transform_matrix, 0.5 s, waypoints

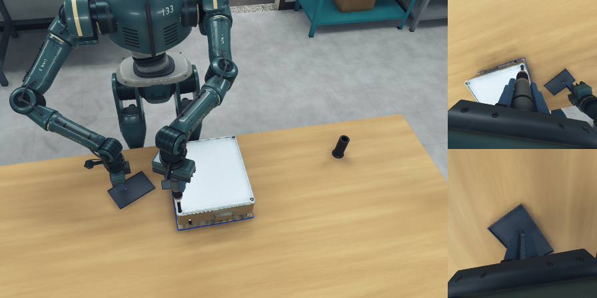R 413 -178 798, 0 0 -100, -100 -9 0, 9. L 597 10 1022, 1 1 -100, -52 -86 -2, 30. Base. Camera 1211 -20 1978, -60 16 -79, 21 98 4
right matrix: 0.088 -0.996 0.001 0.413 -0.996 -0.088 0.000 -0.178 0.000 -0.001 -1.000 0.798; gripper: 0.009
left matrix: 0.857 -0.515 0.014 0.597 -0.515 -0.857 0.015 0.010 0.004 -0.020 -1.000 1.022; gripper: 0.030
base: 0.000 0.000 0.000

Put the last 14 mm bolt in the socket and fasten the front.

right matrix: 0.088 -0.996 0.000 0.414 -0.996 -0.088 0.001 -0.178 -0.001 0.000 -1.000 0.798; gripper: 0.010
left matrix: 0.868 -0.496 0.011 0.597 -0.496 -0.868 -0.008 0.012 0.013 0.001 -1.000 1.017; gripper: 0.000
